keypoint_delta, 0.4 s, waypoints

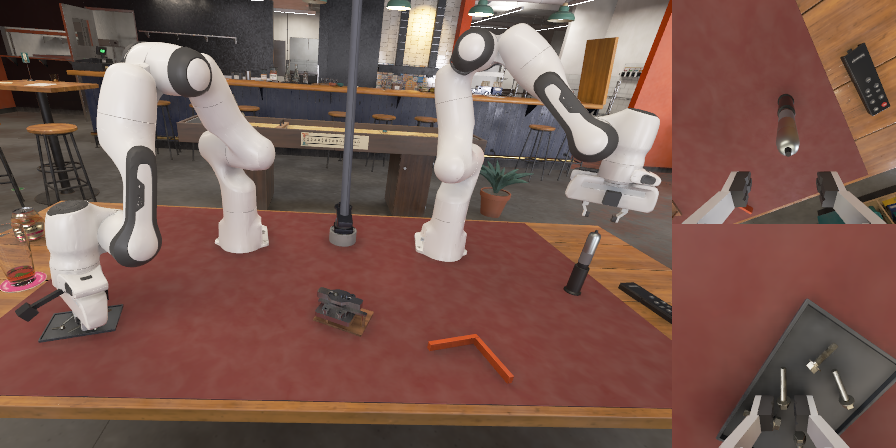R -555 579 647, -7 99 -9, -78 0 63, 17. L 776 340 915, 0 100 1, 88 0 -48, 55. Camera 597, 3 41 91, 100 -6 0

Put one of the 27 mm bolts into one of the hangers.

R500500500492500506508500494 L500500500
